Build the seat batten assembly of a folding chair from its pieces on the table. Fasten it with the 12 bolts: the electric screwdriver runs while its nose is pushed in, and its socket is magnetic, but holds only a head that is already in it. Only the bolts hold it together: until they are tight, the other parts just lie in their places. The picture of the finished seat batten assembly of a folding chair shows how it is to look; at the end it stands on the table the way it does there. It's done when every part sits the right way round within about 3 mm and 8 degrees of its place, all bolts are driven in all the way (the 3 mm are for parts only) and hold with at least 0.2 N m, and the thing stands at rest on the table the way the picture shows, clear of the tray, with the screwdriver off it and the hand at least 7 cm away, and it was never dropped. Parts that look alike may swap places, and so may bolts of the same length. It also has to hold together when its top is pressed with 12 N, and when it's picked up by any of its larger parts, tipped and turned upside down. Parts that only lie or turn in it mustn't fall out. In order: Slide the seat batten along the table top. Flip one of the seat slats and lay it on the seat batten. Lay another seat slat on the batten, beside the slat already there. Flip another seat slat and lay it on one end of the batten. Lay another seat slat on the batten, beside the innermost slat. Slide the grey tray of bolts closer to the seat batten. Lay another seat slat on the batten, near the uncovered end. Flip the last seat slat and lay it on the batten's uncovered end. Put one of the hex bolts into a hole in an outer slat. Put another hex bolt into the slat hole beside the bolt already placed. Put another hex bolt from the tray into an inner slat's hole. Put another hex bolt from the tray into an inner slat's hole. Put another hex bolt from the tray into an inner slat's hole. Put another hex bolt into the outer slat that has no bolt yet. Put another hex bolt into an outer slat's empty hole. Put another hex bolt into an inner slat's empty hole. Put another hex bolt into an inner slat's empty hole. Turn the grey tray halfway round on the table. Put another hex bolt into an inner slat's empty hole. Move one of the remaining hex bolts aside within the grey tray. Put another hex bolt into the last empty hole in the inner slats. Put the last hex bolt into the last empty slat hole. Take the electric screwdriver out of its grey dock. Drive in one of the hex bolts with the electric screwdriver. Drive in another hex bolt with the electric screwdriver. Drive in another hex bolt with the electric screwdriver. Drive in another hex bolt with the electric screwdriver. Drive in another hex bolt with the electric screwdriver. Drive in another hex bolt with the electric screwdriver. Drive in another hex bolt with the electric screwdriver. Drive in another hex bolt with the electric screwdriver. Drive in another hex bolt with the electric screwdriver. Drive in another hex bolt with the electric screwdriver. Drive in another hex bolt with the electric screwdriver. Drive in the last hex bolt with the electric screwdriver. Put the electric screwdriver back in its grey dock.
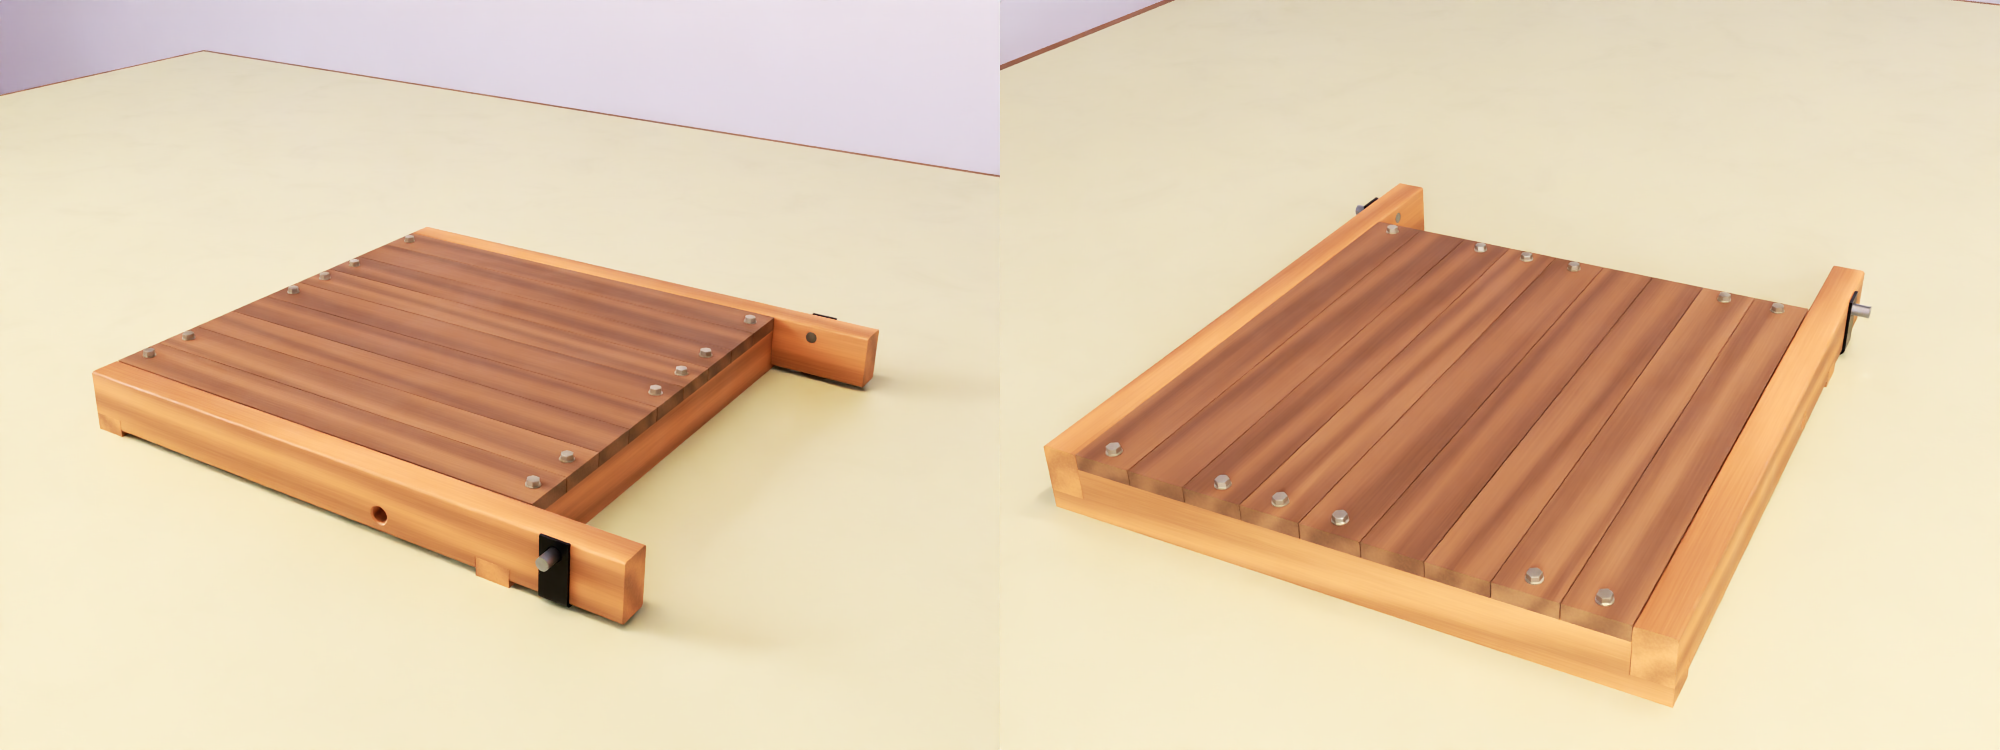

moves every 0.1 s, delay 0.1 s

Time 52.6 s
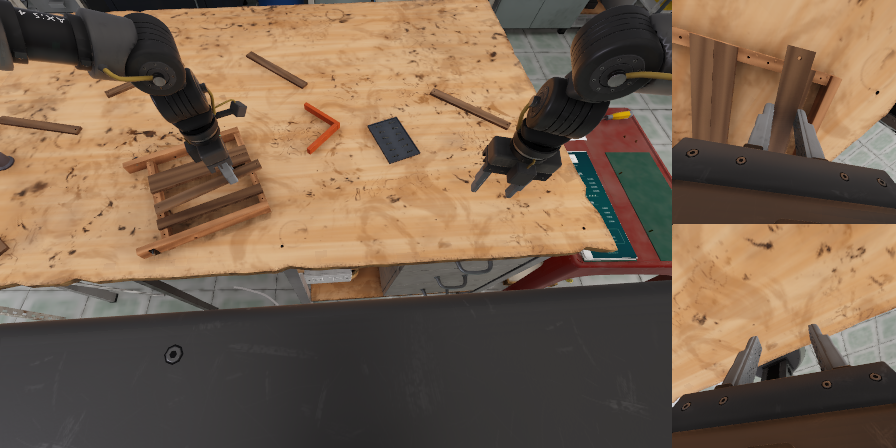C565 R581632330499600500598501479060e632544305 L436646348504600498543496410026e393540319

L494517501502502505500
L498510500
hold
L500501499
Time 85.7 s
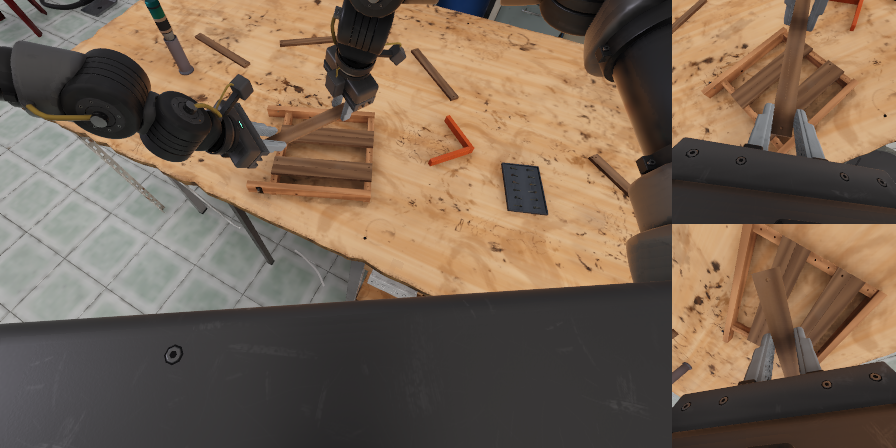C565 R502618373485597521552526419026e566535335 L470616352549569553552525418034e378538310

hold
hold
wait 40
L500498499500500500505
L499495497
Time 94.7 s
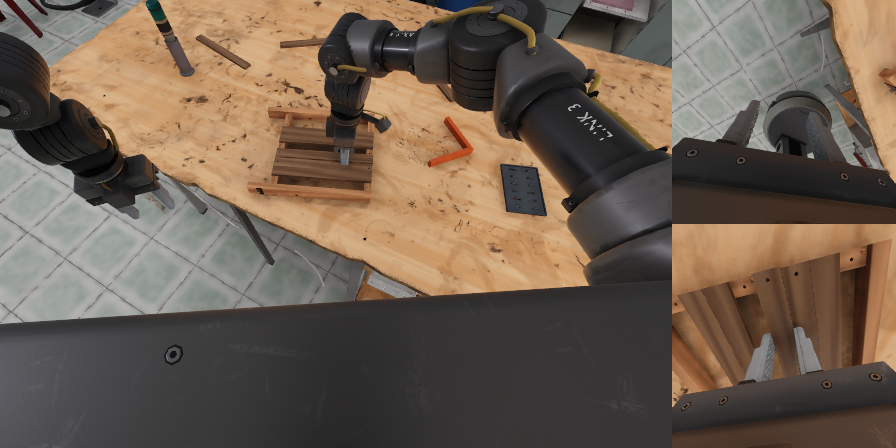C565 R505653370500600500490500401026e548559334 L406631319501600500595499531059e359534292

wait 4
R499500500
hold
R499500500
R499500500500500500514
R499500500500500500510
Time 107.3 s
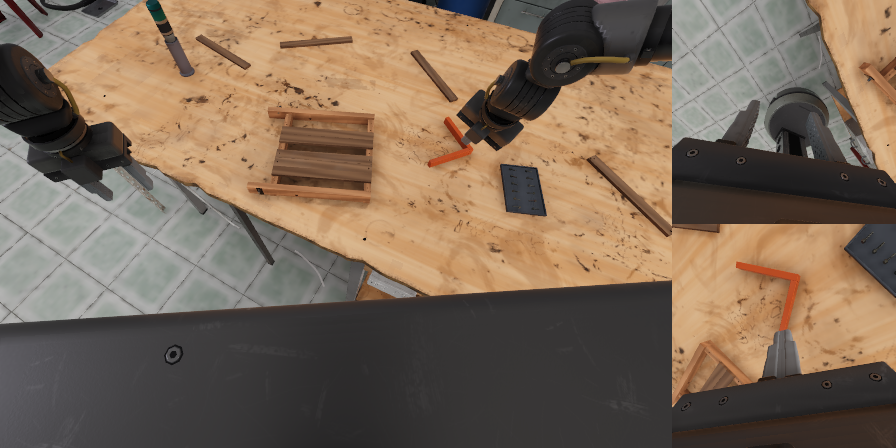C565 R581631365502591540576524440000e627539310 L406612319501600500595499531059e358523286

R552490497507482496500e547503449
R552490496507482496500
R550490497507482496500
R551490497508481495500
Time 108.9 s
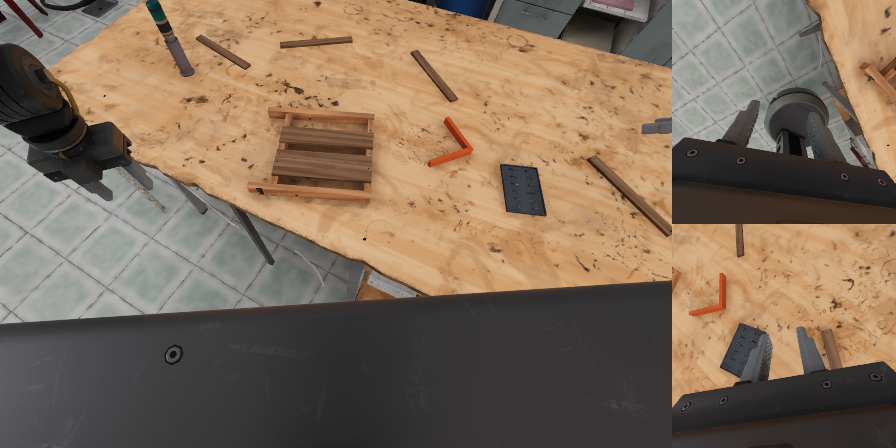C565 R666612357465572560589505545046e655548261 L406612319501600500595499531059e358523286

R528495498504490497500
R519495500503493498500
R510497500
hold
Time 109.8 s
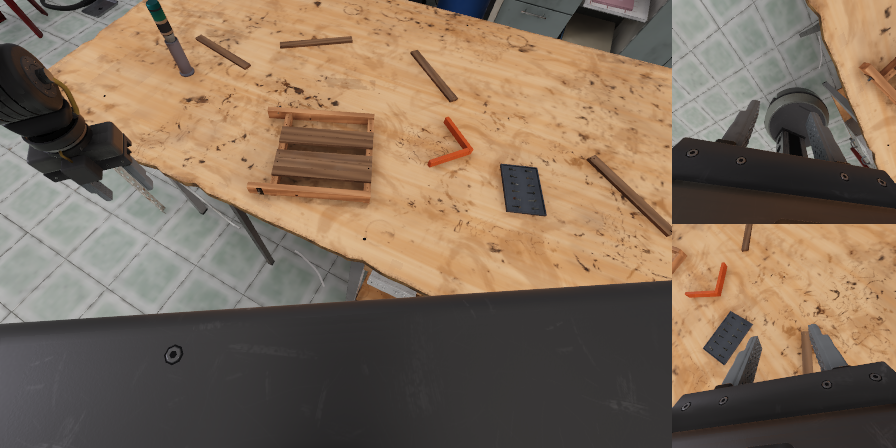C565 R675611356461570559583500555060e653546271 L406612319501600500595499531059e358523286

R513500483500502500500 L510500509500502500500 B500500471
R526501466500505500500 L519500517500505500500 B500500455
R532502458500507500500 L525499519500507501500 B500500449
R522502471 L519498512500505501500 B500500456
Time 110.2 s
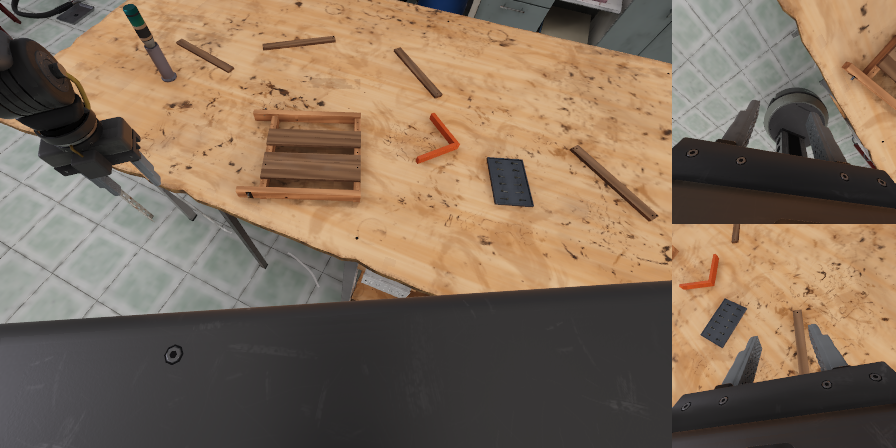C565 R682611347464571561586500551060e656547260 L411612323501600500596499527059e366522296

R503499495 L503499501500501500500 B500500470
R481496522500497500500 L484501490500496499500
R468496539500494500500 L474502483500494499500
R470498537499494499500 L477502483500495499500
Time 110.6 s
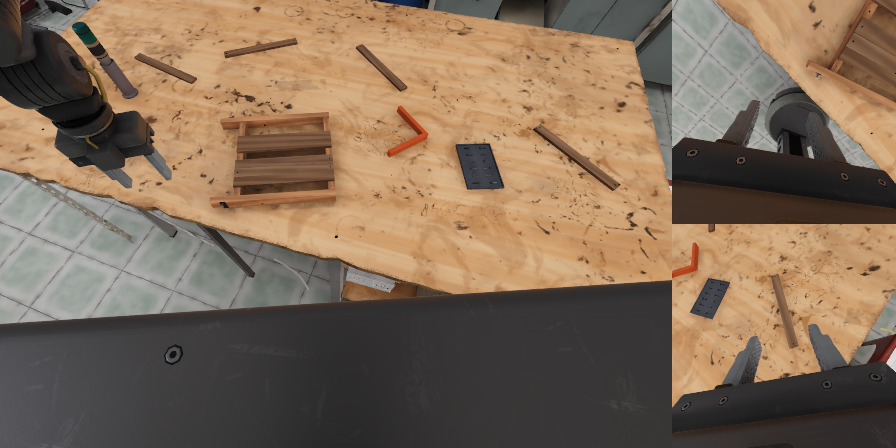C565 R683611346464570562587500550060e654547263 L411612324500600500597500526059e362522293

R483501522500496500500 L488500489500497500500
R496501508 L498498495
R501501502 L501498498500499501500
hold
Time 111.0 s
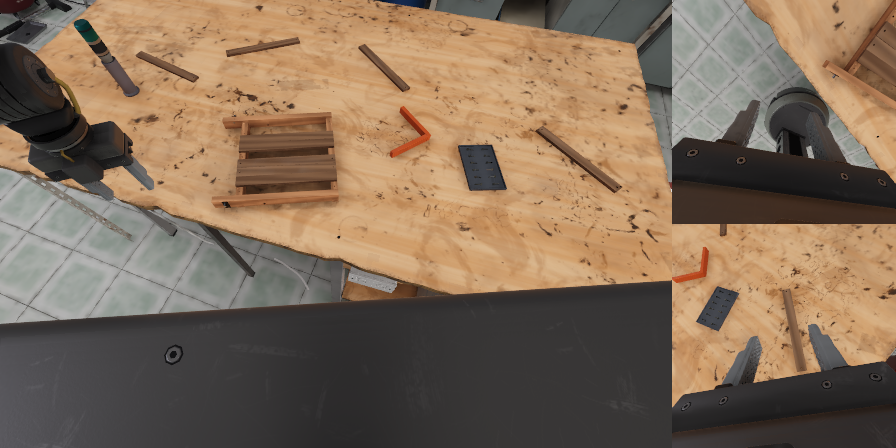C565 R675611356460570559583500555060e653547271 L406612319500600500595500531059e358523287

hold
L498501500
hold
hold
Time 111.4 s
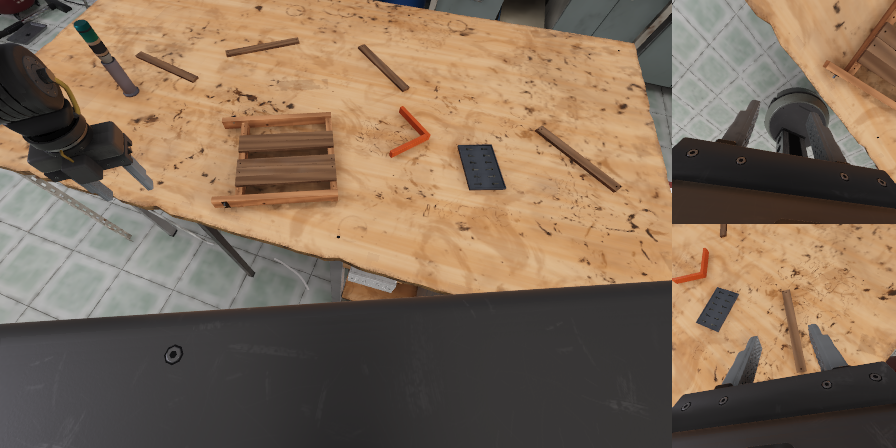C565 R675610356460570559583500555060e653547271 L406612319500600500595500531059e359523287

L501500500
R499504500 L500504500
R499511500e500511500 L499511500e500511500
R500519500e500520501 L499519500e500520499
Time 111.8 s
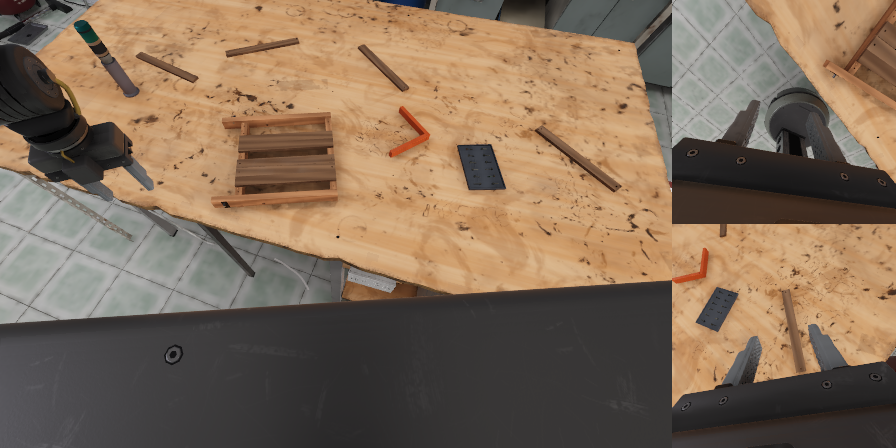C565 R675612356460570559583500555060e653548271 L406613319500600500595500531059e358525287

R500524501e500526501 L500524500e500526499
R500528501e500529500 L501528501e500529499
R500532500e500533500 L500532500e500533499
R500533500e500535499 L499534500e501534499
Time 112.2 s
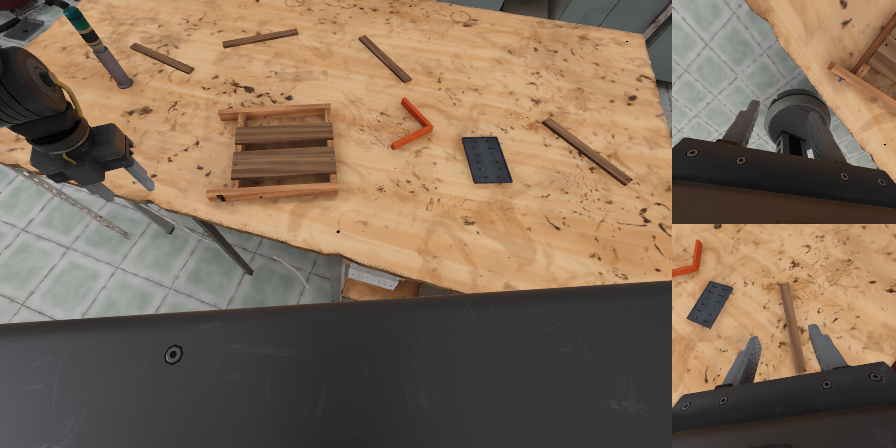C565 R675613356460570559583500555060e653550271 L406614319500600500595500531059e358527287

R500532500e500535499 L499533500e501533498
R500530500e501533498 L500530500e502531497
R500526500e501530497 L501526500e502527496
R500520500e501524497 L501520500e503521496
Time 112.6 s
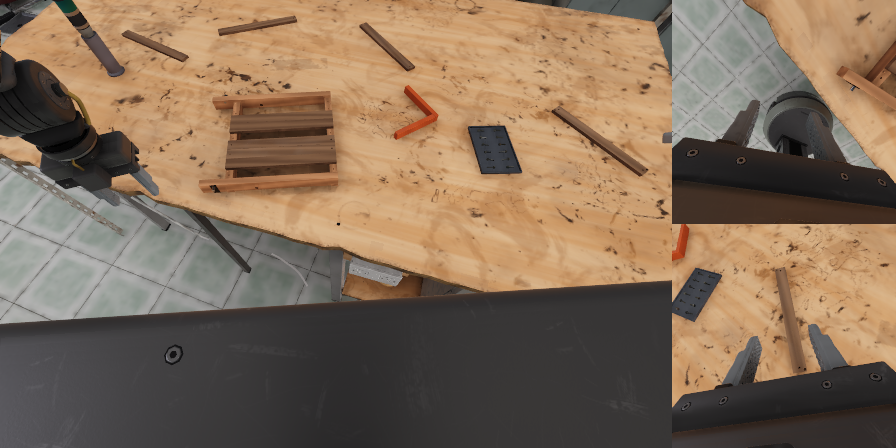C565 R675616356461570560584500555060e653552272 L406617319500600500595500531059e358530288

R501513500e501517497 L500513499e503514495
Re501509498 L500506499
R500500500
hold
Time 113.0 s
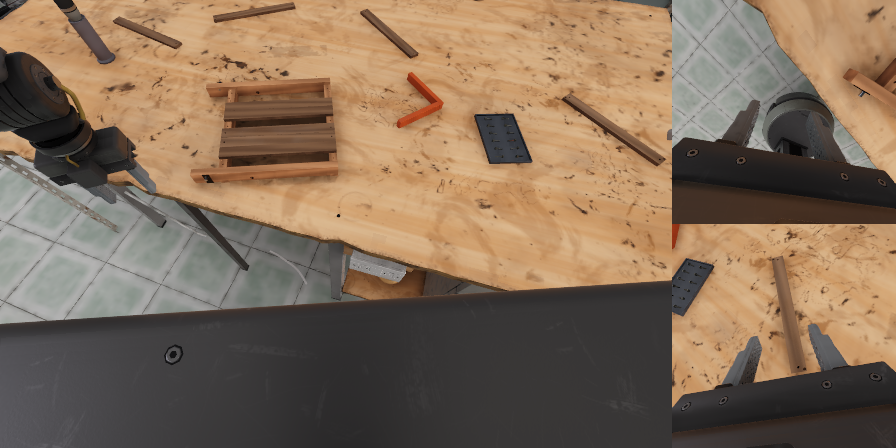C565 R675611356460570559583500555060e653547271 L406612319500600500595500531059e358525287

hold
hold
hold
hold
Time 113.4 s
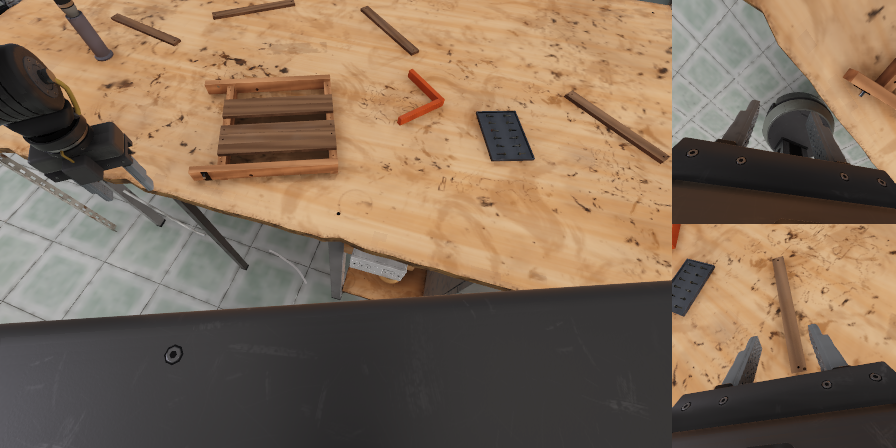C565 R675611356460570559583500555060e653547271 L406612319500600500595500531059e358524287

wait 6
R500504500
R501509500
R502515500
R501518500
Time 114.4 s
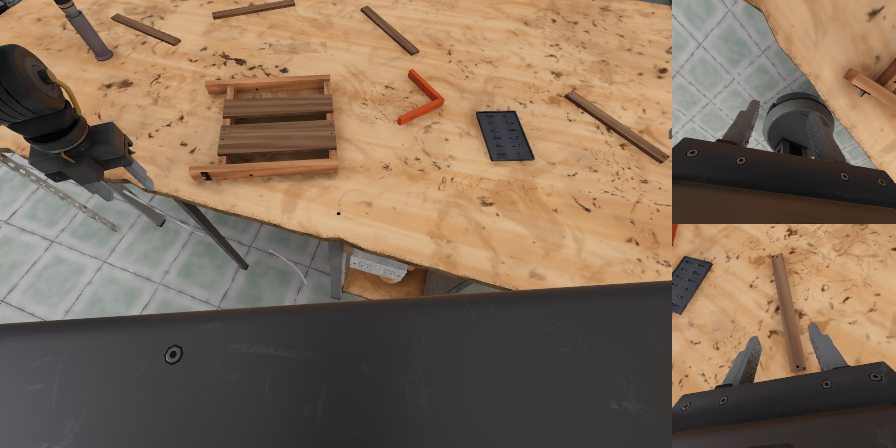C565 R676613356460570559583500555060e653547271 L406612319500600500595500531059e358524287

R501518499
R500514499
R500508500
hold
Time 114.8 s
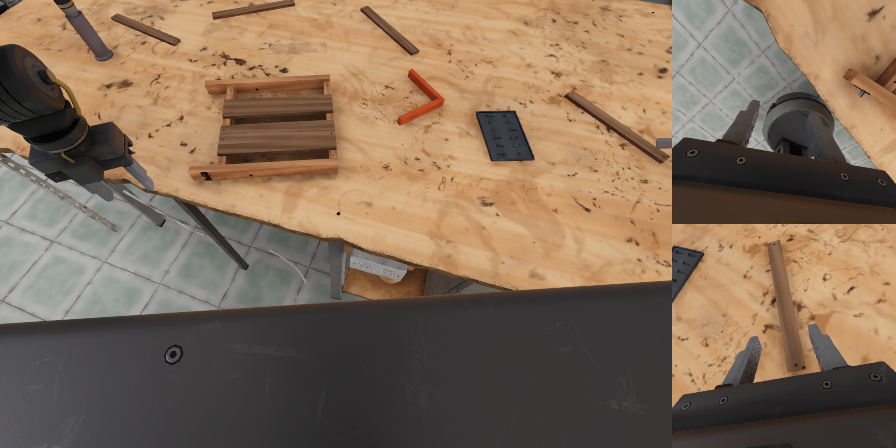C565 R676620356460570559583500555060e652551272 L406612319500600500595500531059e358524287

hold
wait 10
R499501502499500499493
R496505509
R493510516500500500483
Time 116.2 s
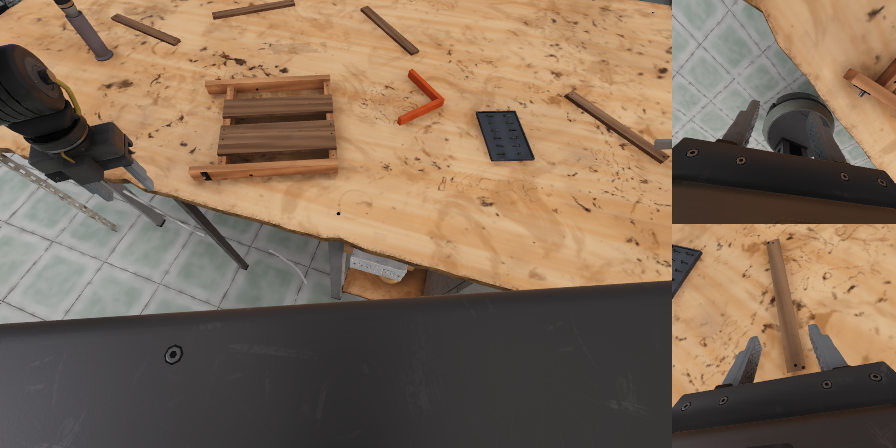C565 R676620356461571559583500555060e652551272 L406612319500600500595500531059e358524287

R490515520
R490516519
R494512512
R499507504
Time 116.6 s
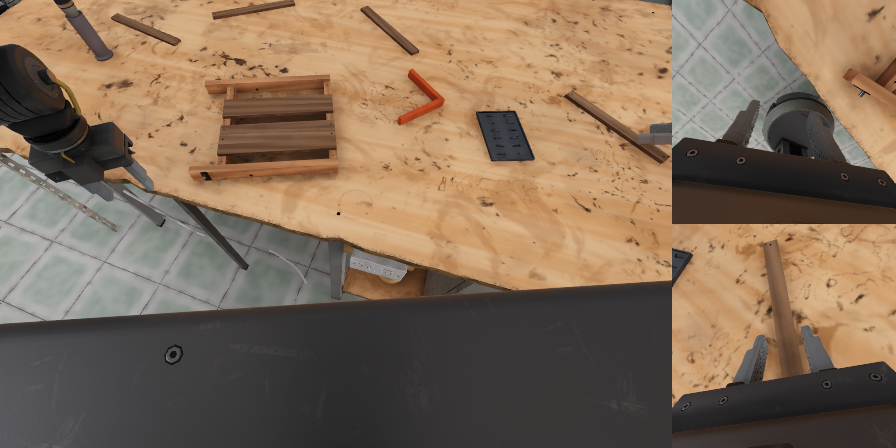C565 R672627364460571559583500556043e649556279 L406612319500600500595500531059e358524287

hold
hold
hold
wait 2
R500501499
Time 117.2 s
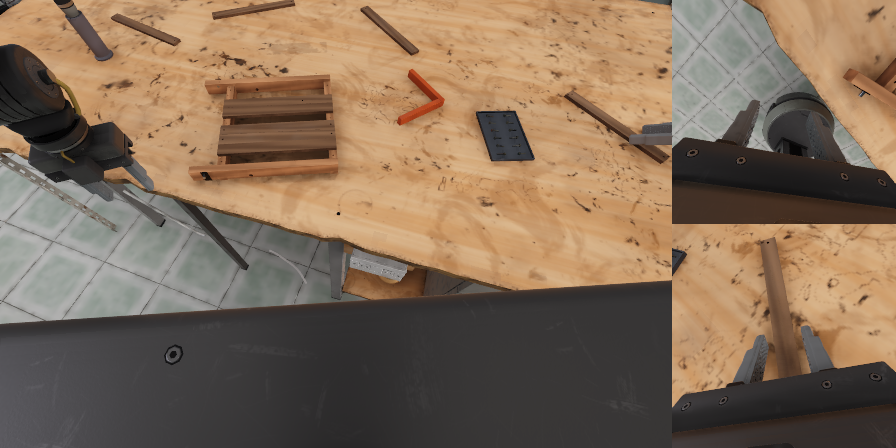C565 R672628365461571559583500555043e649556280 L406612319500600500595500531059e358524287

R500503499
R500505499
R500506500
R500506500
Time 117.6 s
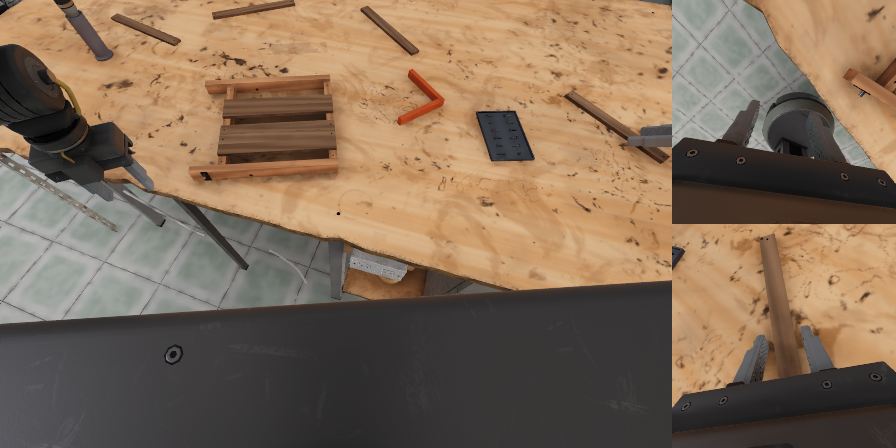C565 R672629365461571559583500555043e649557280 L406612319500600500595500531059e358524287

R500500500
hold
hold
hold
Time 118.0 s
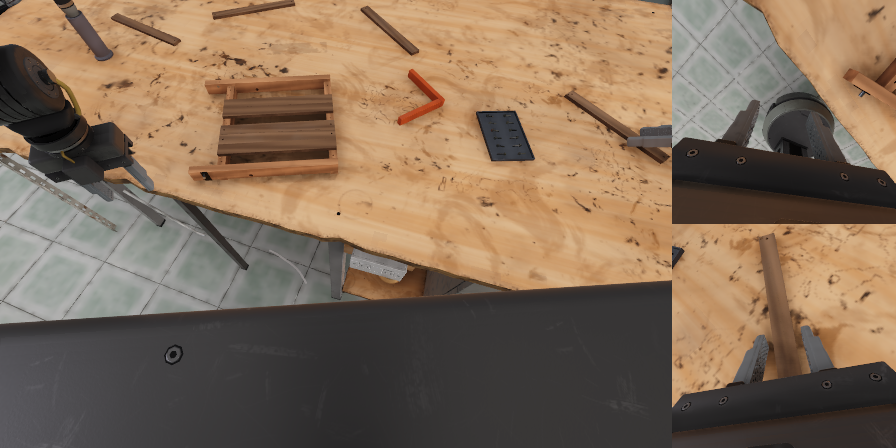C565 R672629365461570559583500555043e649557280 L406612319500600500595500531059e358524287

hold
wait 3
R499499500500500500472
hold
hold
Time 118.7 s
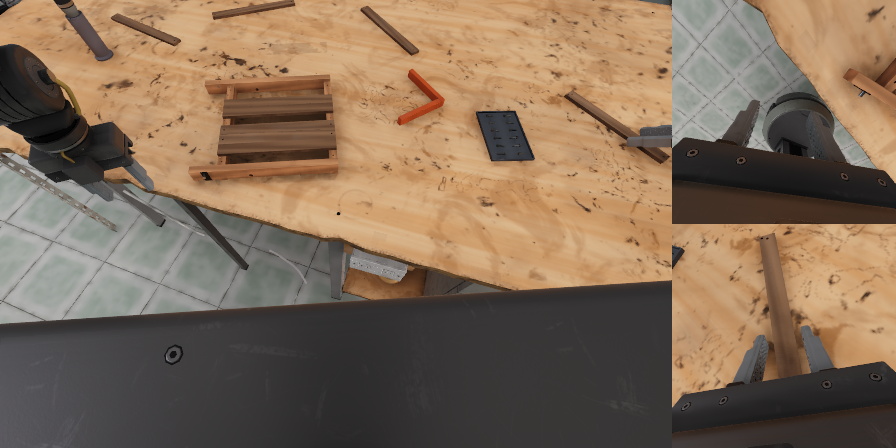C565 R672629365461571559583500555030e649557280 L406612319500600500595500531059e358524287

hold
hold
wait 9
R500497500 L500497500
R500493500 L500493500
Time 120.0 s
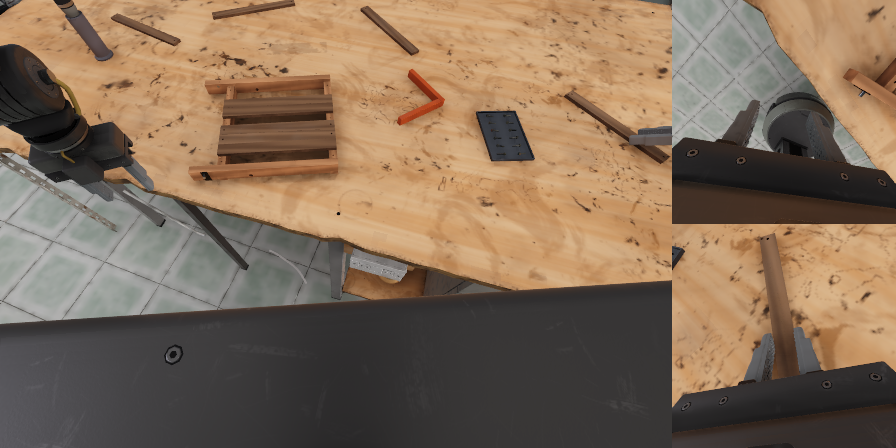C565 R672629365461571559583500555026e649557280 L406612319500600500595500531059e358524287

R500487500e500486501 L500487500e500487500
R500482499e499480502 L500482499e500480501
R500476500e499474502 L500477500e500474502
R500474499e499472501 L500474499e500473501
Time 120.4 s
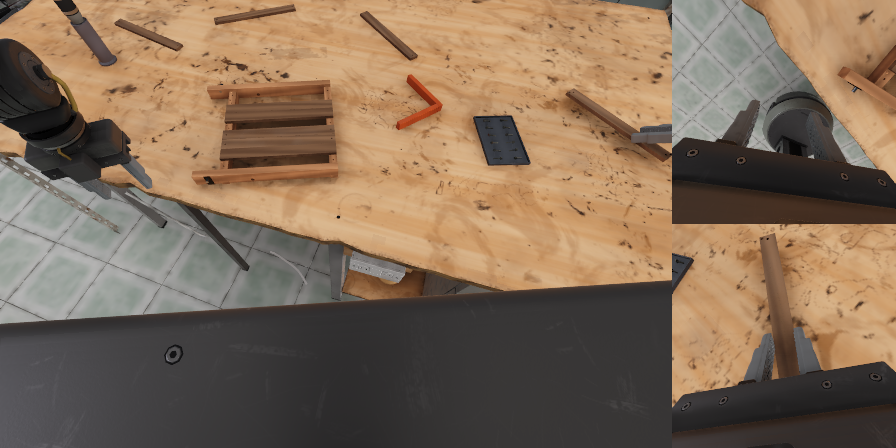C565 R672628365461571559583500555026e649556280 L406611319500600500595500531059e358523287

R500469500e499468501 L500470500e499469501
R500465500e499464501 L499466500e499466501
R500463499e498462502 L499464500e499463502
R499463499e498460503 L500463499e498462504
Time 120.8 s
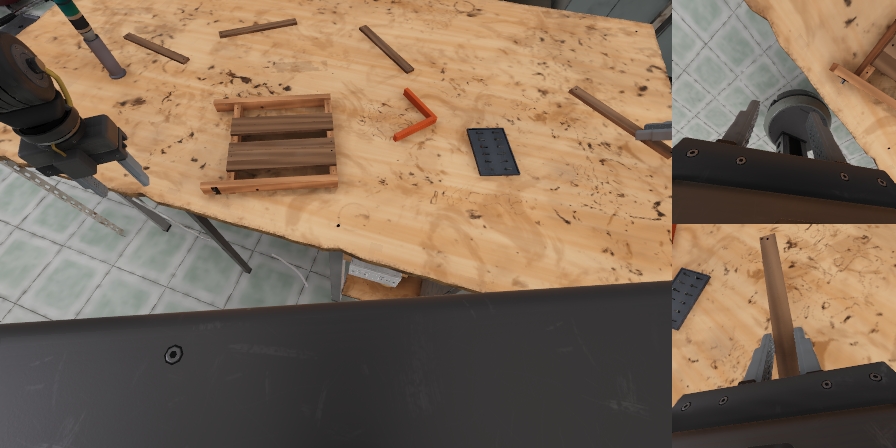C565 R672624365461571558583500556026e650553279 L406607319500600500595500531059e359520285

R499463499e497459504 L500462499e497461505
R499462500e496459505 L500462500e496460507
R499463499e495462507 L500464500e495461509
R499465498e495465507 L499466500e494462510
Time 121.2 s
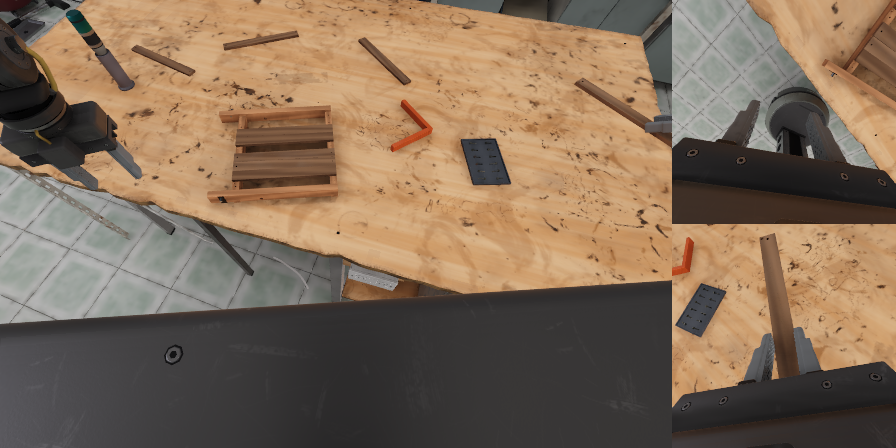C565 R672618365460571558583501556026e650546278 L406602319500600500595500531059e360515284

R500469498e495469508 L499469499e493465511
R499474498e494471510 L499473499e492468513
R499477499e494474510 L500477500e492472514
R499482499e494479510 L500482500e492477514
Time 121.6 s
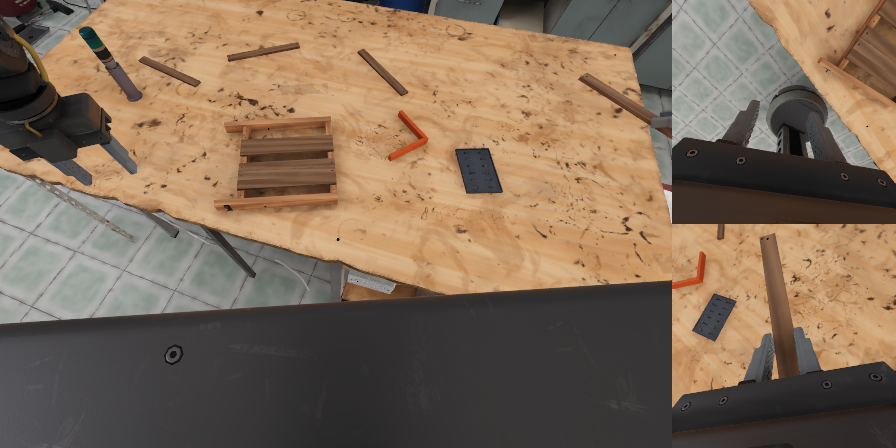C565 R672617365460571558583501556026e650545277 L406600319500600499595501531059e360513284

R499487499e494485510 L499488500e492482513
Re494491509 L499493500e492488512
R500498498e495498508 Le493494510
Re496502505 Le494498508
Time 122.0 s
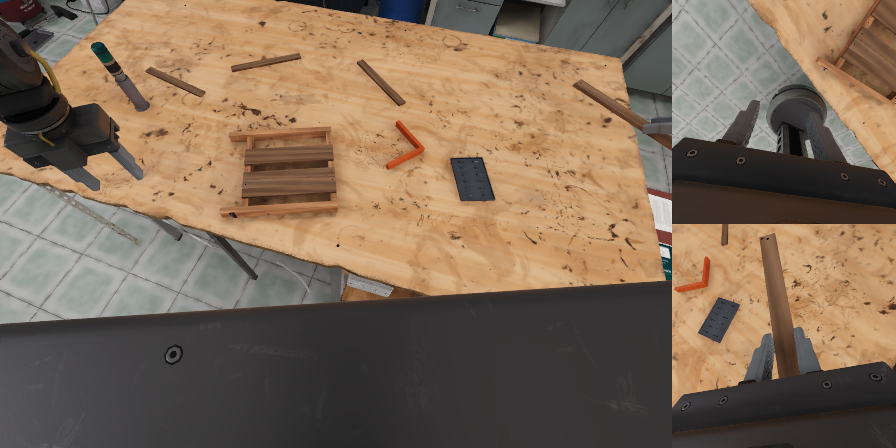C565 R672623365460571558583501556026e650550279 L406606319500600499595500531059e359519285

R499499499e497504503
Re499505500
Re500506497
Re501505497
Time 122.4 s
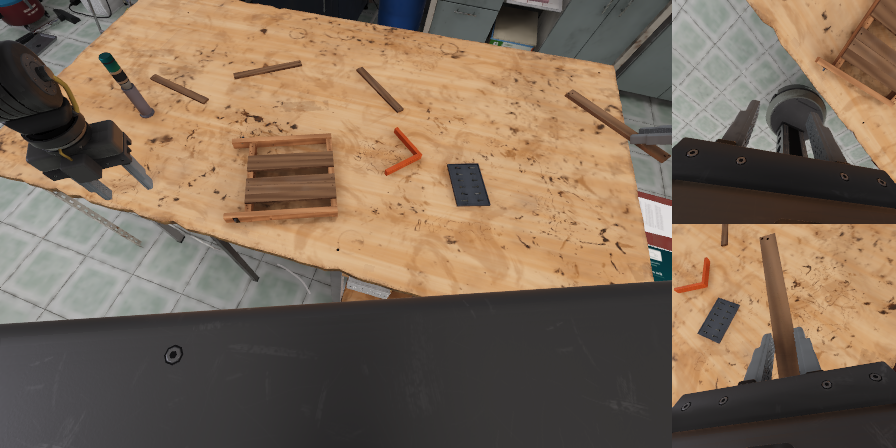C565 R672628365460570559583501556026e649554281 L406611319500600500595500531059e358523287

Re501504497 L500499499
Re501505497
Re501505497
Re500505497
Re500505497
Re500505497
Re500505497
Re500505497
Re500505497
Re500505497
Re500505497
Re500505497
Re500505497
Re500505497
Re500505497
Re500505497
Re500505497
Re500505497
Re500505497
Re500505497
Re500505497
hold
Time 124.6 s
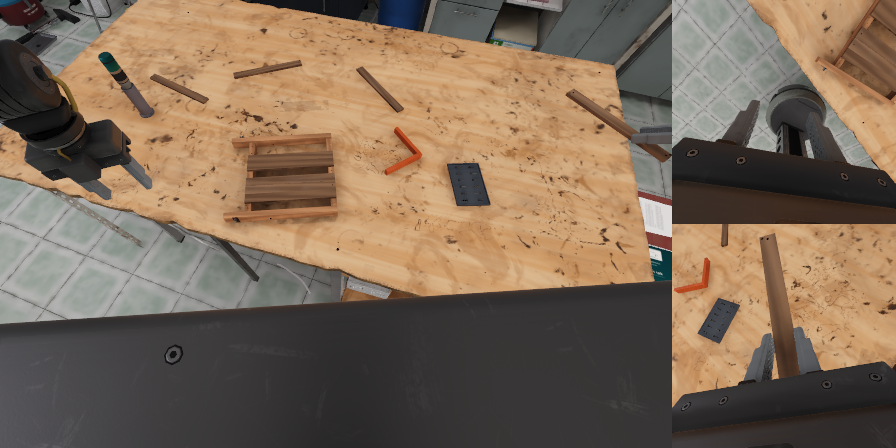C565 R672628365460570559583501556026e649554280 L406611319500600500595500531059e358523286

hold
hold
hold
hold
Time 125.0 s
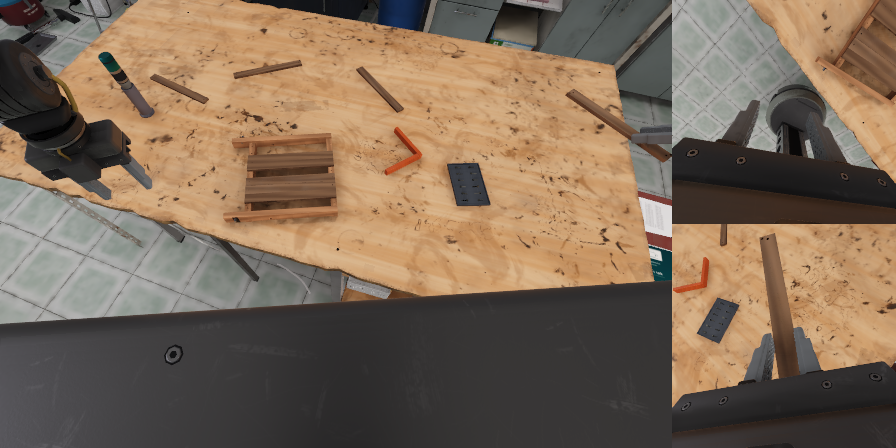C565 R672628365461571559583500555026e649553280 L406611319500600500595500531059e358523286

hold
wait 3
R498500500 L501501501500500499500
R493501502499500501500 L506502505502500496500
R485501504497500503500 L512504510504499493500
